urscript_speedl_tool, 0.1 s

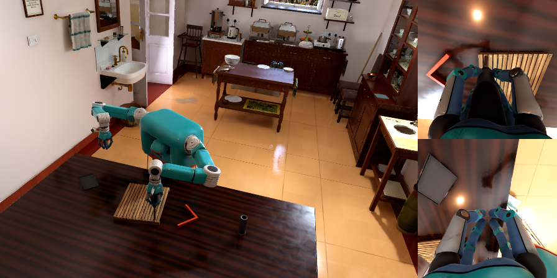R -596 1140 1818, 1 100 -1, 85 0 52, 13, tips 0 -13 123, 13 0 123, 0 13 123, -13 0 123. L -199 1145 1310, -3 100 -4, -76 -5 -65, 22, tips 0 18 122, 19 0 122, 0 -17 122, -14 0 122. Base. Camera 2069, 4 49 87, 100 -8 0

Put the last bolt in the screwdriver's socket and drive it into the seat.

speedl(in_tool([0.000, 0.000, 0.000, 0.00, 0.00, 0.00]), a=5) # right
rq_move(230) # right
set_thumb([0.000, 0.000, 0.000]) # right
set_index([0.000, 0.000, 0.000]) # right
set_middle([0.000, 0.000, 0.000]) # right
set_ring([0.000, 0.000, 0.000]) # right
speedl(in_tool([-0.006, 0.010, 0.003, 0.00, 0.00, 0.00]), a=5) # left
rq_move(241) # left
set_thumb([0.000, 0.000, 0.000]) # left
set_index([-0.001, 0.000, 0.009]) # left
set_middle([0.000, 0.000, 0.000]) # left
set_ring([0.000, 0.000, 0.000]) # left
set_base([0.000, 0.000, 0.00])
